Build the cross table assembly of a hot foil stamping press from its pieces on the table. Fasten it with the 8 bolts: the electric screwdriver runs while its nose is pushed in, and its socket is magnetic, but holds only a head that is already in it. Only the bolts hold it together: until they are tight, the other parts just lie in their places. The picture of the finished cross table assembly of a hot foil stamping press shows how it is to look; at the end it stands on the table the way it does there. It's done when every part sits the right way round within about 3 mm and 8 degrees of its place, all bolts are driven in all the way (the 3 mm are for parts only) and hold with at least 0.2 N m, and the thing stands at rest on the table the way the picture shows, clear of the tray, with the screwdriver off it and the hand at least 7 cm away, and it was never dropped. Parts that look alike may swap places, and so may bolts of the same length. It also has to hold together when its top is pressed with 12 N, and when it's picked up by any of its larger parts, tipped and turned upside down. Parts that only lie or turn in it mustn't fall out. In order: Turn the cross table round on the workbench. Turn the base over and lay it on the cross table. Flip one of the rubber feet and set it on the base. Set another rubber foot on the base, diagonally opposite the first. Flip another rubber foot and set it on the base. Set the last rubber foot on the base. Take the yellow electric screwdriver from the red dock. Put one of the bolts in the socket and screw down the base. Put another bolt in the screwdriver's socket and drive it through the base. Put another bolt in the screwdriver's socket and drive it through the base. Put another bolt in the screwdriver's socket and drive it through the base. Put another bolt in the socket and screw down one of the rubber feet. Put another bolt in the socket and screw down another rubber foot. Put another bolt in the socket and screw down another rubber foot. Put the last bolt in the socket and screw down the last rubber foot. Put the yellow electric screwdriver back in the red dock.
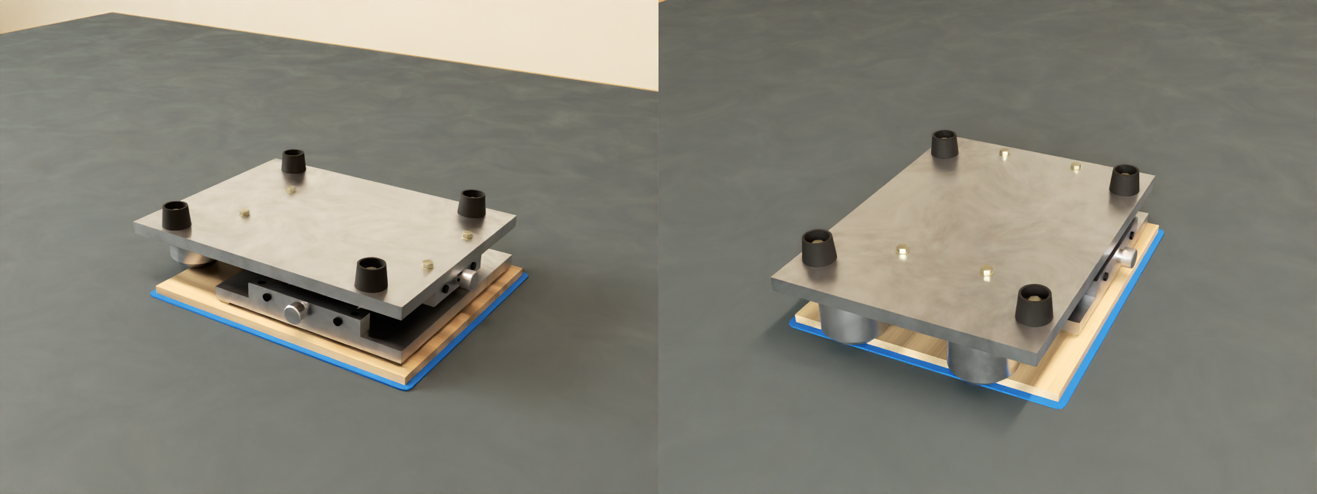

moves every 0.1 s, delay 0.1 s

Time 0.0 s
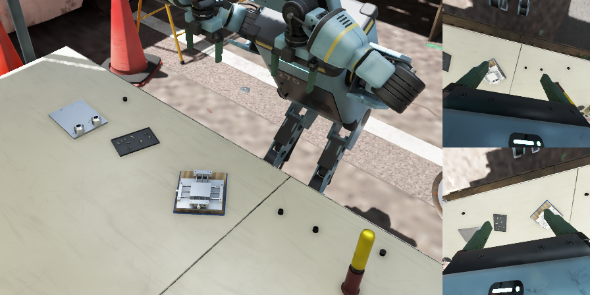C542 R486702577500600501575501434110e451675640 L549698533501600499574499433110e606671489

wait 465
R500497500e497506494 L500497500e497501499
R501490500e493512486 L500490501e493500498
R500482500e493507483 L500482501
R500476501500500501500e498491491 L501476500499500500500e494487500
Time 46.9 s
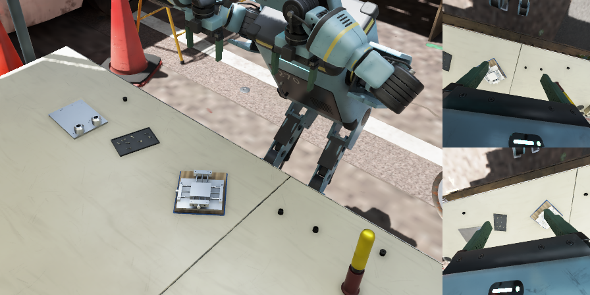C542 R486700578500600501575501434110e450677637 L549696533501600499574499433110e604671488

R501471501e502476499 L501471500e493483500
R501469501e504469503 L501469501e495479501
R500469500e503468504 L500469500e498475502
R500472500e502470503 L500472500e499477501
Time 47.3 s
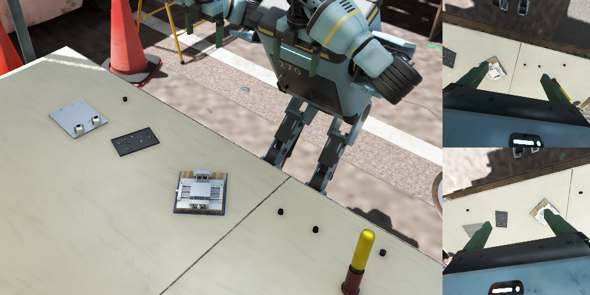C542 R486688578499600500575501434110e450669635 L549683534500600498574499433110e602663489

R500477499e501476502 L500477500e499480500
R499485499e500483501 L499485499e499486499
R499494499500500499500 L498494498501500500500
R499501499 L499501499
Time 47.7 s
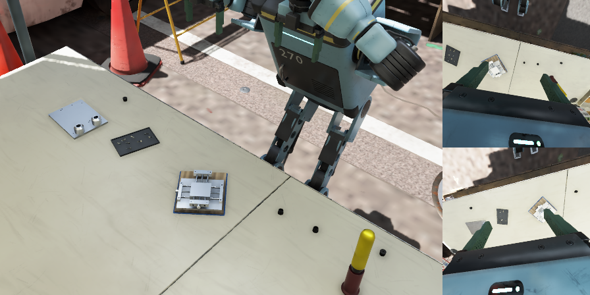C542 R486677578499600501575501434110e452659636 L549673534500600498575499433110e602655490

hold
hold
hold
R500499500
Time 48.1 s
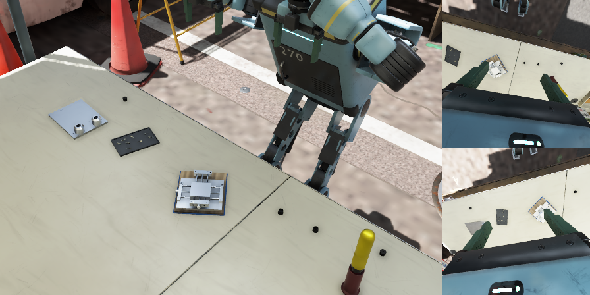C542 R486678577500600501575500434110e452659636 L549674533501600499574499433110e602655490

hold
B500495500
B500487500
B500482500
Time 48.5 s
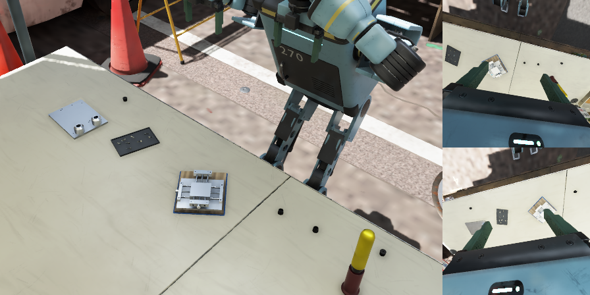C542 R486678577500600501575501434110e451659636 L549674533500600500574499433110e601655490

B500482500
B500488500
hold
L503500497
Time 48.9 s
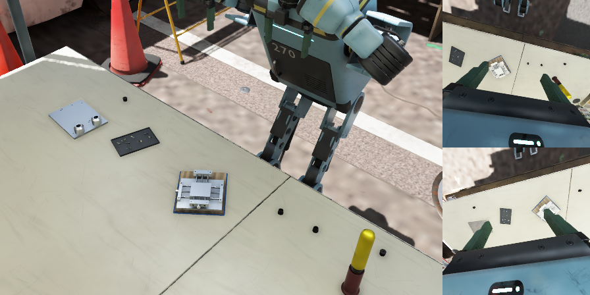C542 R479678583500600500575500434110e446659641 L543674539501600499574499433110e596655495

hold
hold
hold
hold
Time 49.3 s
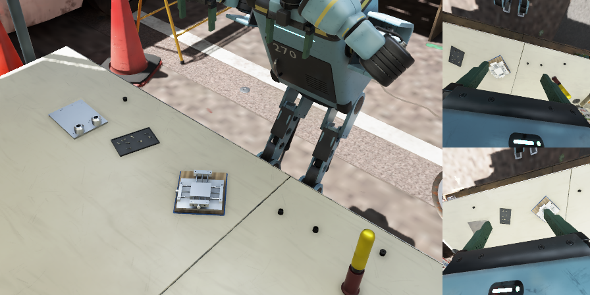C542 R481678582500600501575501434110e446659641 L544674538500600499575499433110e596655495

hold
hold
hold
hold
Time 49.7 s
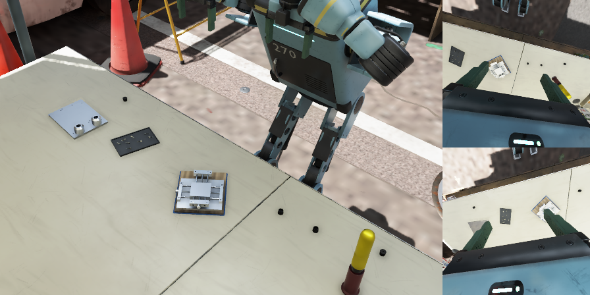C542 R481678582500600501575501434110e446659641 L544674538501600499574499433110e596655495

hold
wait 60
L499501500
L496502500501501501500
L493503501502502503500
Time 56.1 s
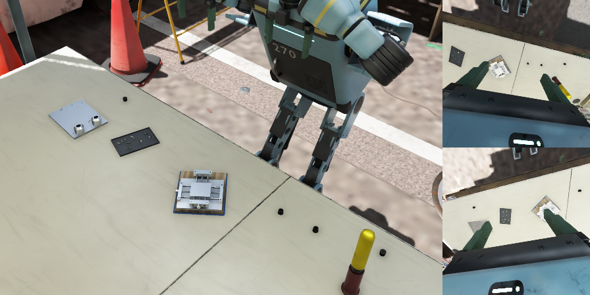C542 R480678582500600501575500434110e446659641 L543674538501600499574499433110e596655495

L490504501503502504500
L488505501503502505500
L484506502504503507500
L482507502504504508500
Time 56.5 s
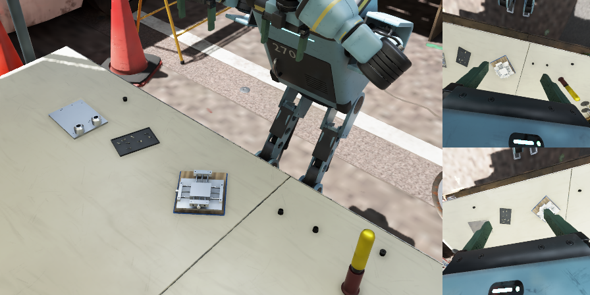C542 R480678582500600501575500434110e446659641 L539675538495600503572506431110e595658494

L479508501505504509500
L476509501505505510500
L473508501505505512500
L471508502505505514500
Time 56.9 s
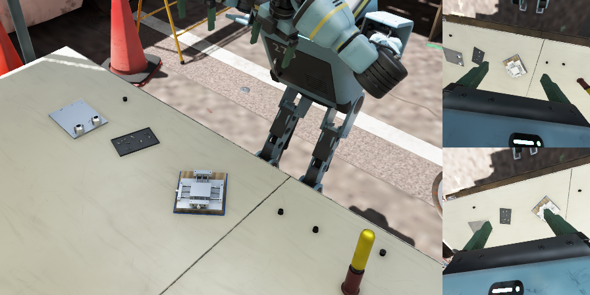C542 R480678582500600501575500434110e446659641 L530679539483598511566520428110e594663492

L469508501505506515500
L467507499505506516500
L465506498504506518500
L465504497503506519500
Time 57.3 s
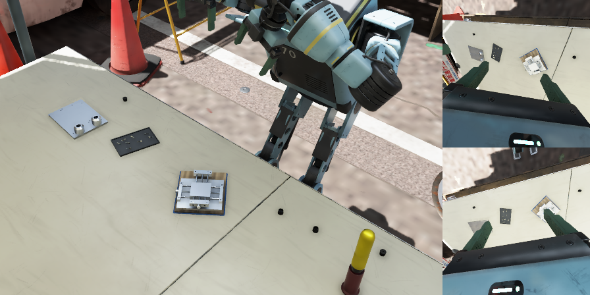C542 R480678582500600501575500434110e446659641 L517682539463591520553538425110e592672490

L464503496503506521500
L464502494502505523500
L464501492500505524500
L465499490498504525500
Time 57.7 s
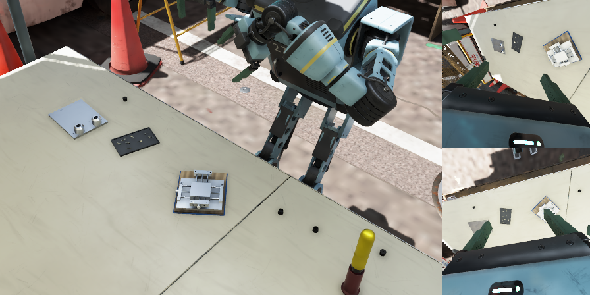C542 R480678582500600500575500434110e446659641 L501684537440575527532554422110e592683489

L467498487497503526500e501536501
L469497484495503527500
L473496482493501528500
L477496480491499529500e506538504
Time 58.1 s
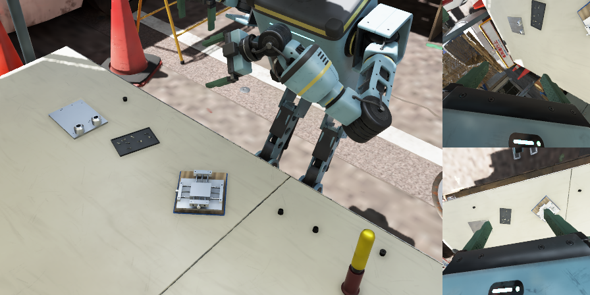C542 R480678582500600500575500434110e446659641 L485683531415545528503556417110e593701490

L482496479489498529500
L487496478487497529500e508540509
L492495476485495529500
L497497476483493528500e510539512
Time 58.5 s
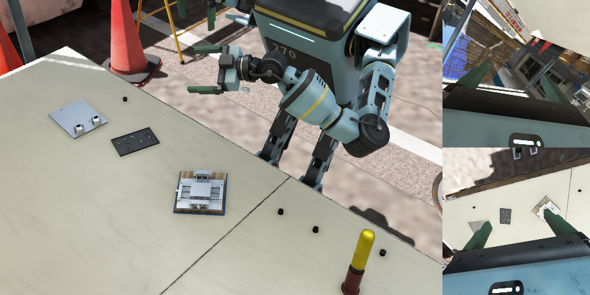C542 R480678582500600500575500434110e446659641 L479681522403515521486541410110e595713492

L502497477482491528500
L505496480481490527500
L508493483480489527500
L509492488480490525500
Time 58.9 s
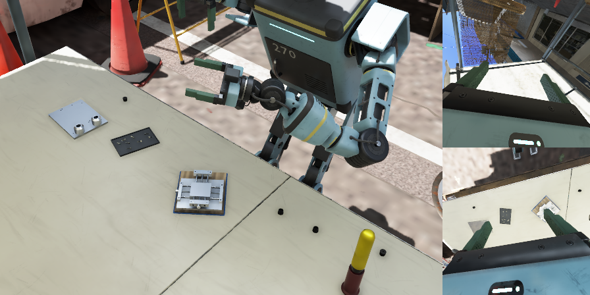C542 R480678582500600501575500434110e446659641 L479679512404475510489503401110e600731498

L508492494481491522500
L506491501481493520500
L504491508482496518500e492507508
L501493514482499515500e489505507
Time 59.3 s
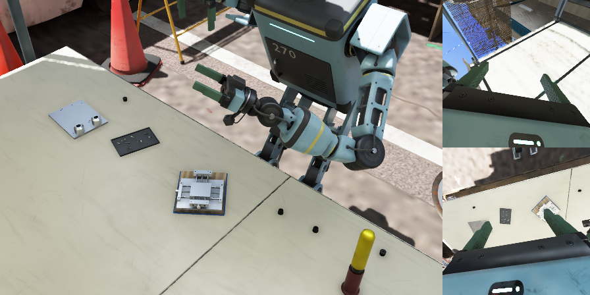C542 R480678582500600501575500434110e446659641 L482675510413451509503476403110e600736502

L498496519482502512500e487502506
L495500523481504510500e485499505
L493504526480505507500e484497504
L491511529479506504500e484497504
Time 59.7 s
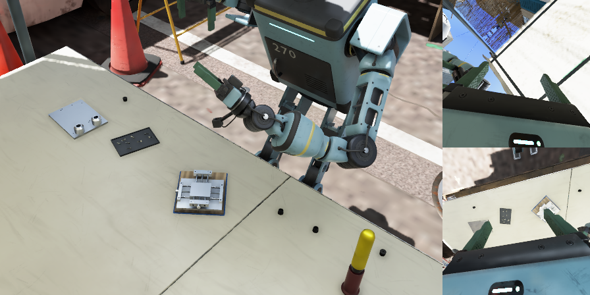C542 R480678582500600501575501434110e446659641 L482674517424440526508451413110e594737504

L489516530479507501500e484495504
L488522530479508499500e484494504
L487529529479508496500e485494504
L486535527478508494500e485495504
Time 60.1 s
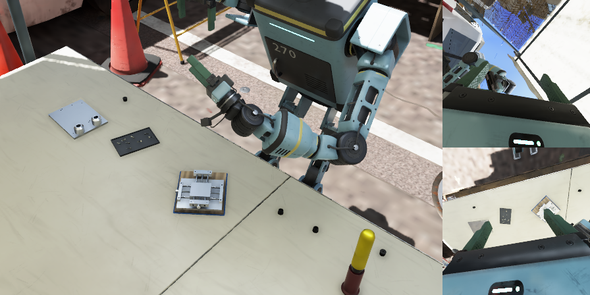C542 R480678582500600500575501434110e446659641 L477680530430450551502427432110e587735506

L486539524478508492500e485494503
L487543520478507489500e486493503
L488546516478506487500e486493504
L489548511479505485500e486493505
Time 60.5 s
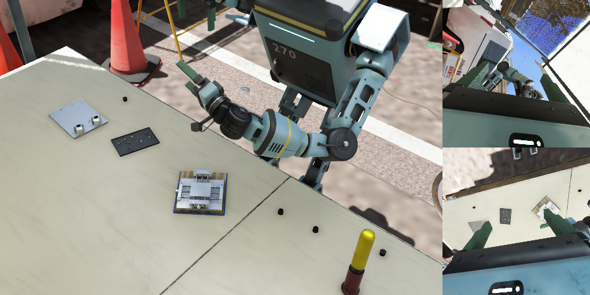C542 R480678582500600501575501434110e446659641 L471697540433478571485410458110e581733508

L490551506480504484500e487494505
L492549501480503483500e487493504
L494549497480501482500e488493504
L497548492481500482500e489493504
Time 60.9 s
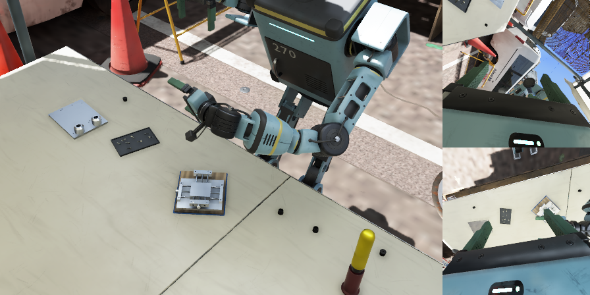C542 R480678582500600501575501434110e446659641 L467718543437516576462408488110e575731510

L499545489482499482500e489493505
L501543485482498481500e489493505
L503540482482497481500e489493505
L506536480483496481500e490494505
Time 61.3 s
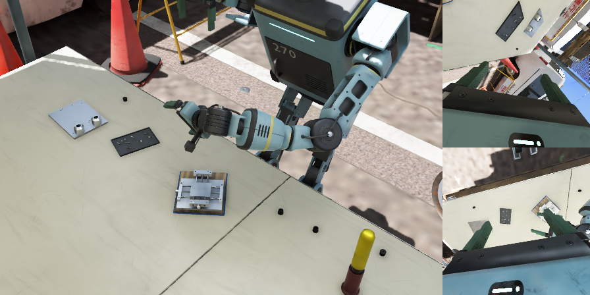C542 R480678582500600501575501434110e446659641 L467740537448556564435425512110e569727513

L507532479484495482500e491494505
L508528478485494483500e492494504
L510525477486494484500e492495504
L511521477486494485500e492495505
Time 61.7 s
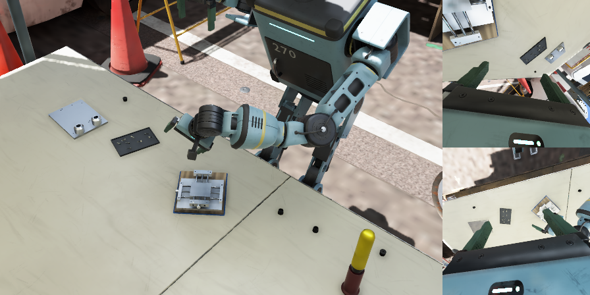C542 R480678582500600501575501434110e446659641 L470752529460578547419446521110e566725514

L511517477487493486500
L511514479488493487500e493495504
L511512480488493487500
L511509482489494489500e493497505
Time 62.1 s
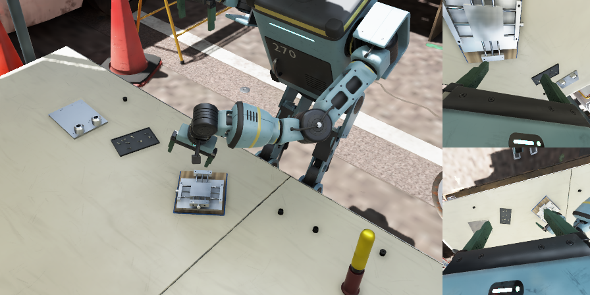C542 R480678582500600501575500434110e446659641 L475760520475593528407469520110e563723516

L511506482490494490500
L510505485491494491500e495498504
L509503486492494492500
L508503488493495493500
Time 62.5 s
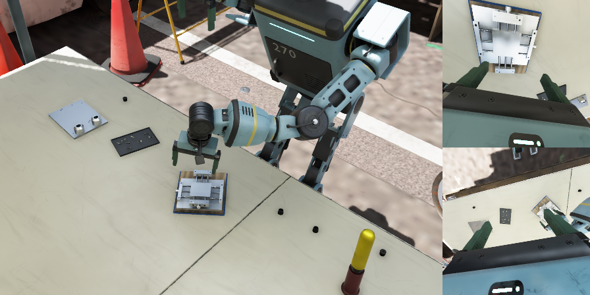C542 R480678582500600501575501434110e446659641 L480763511489599511402488513110e560721518

L507501490494496494500e496498503
L505500492495497496500
L504500494496498497500
L503500495497498497500
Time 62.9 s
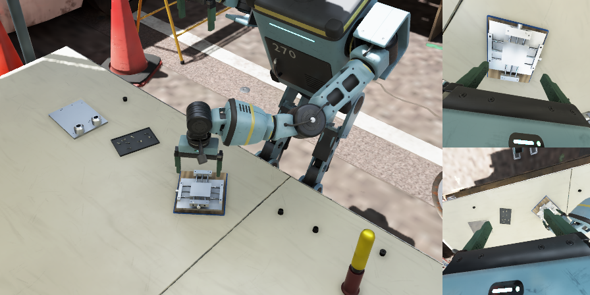C542 R480678582500600501575500434110e446659641 L483764508496600503400496509110e559721518

L502500497
L501500499
hold
hold
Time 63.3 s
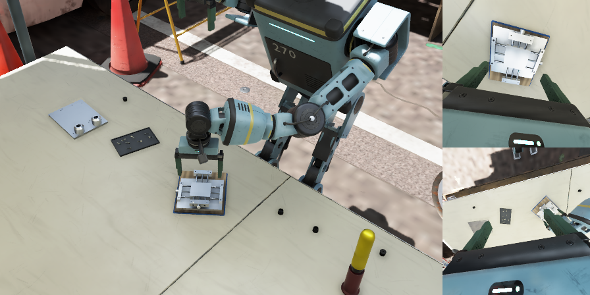C542 R480678582500600501575500434110e446659641 L484764506499600500400499507110e559720518

L500500500499500500500
hold
hold
hold
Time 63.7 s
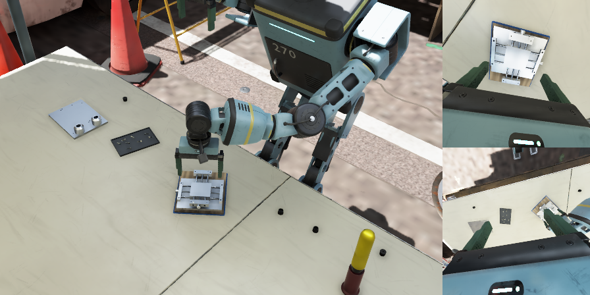C542 R480678582500600501575500434110e446659641 L484764506499600499400499507110e559720518

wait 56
L500501500500500500468
L500504501
L501509501501500500500
L501517500e502503500
L500523499
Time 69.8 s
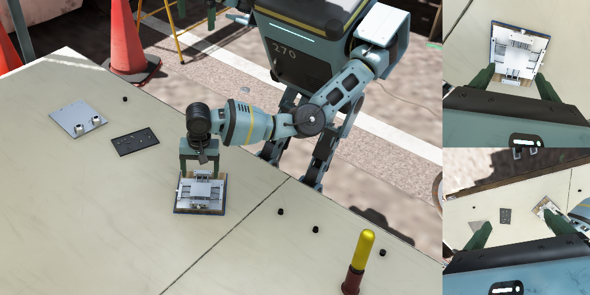C542 R480678582500600501575500434110e446659641 L484766507499600500400499507078e559721518

L500526499
L501525501
L500519500
L499513499
